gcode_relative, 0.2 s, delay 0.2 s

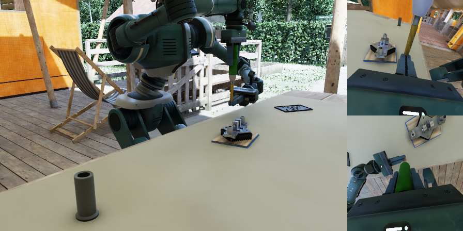R 349 58 254, 0 0 -100, 0 -100 0, 31. L 350 66 92, 4 -98 -18, -100 -4 1, 3. Base. Camera 1005 -1003 379, -65 71 -26, 74 67 -1

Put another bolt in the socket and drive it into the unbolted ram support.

T1 G91 G1 X0.0 Y0.0 Z0.0 A0.0 B0.0 C0.0 S0.0
T2 G91 G1 X0.0 Y0.0 Z0.0 A0.0 B0.0 C0.0 S17.8
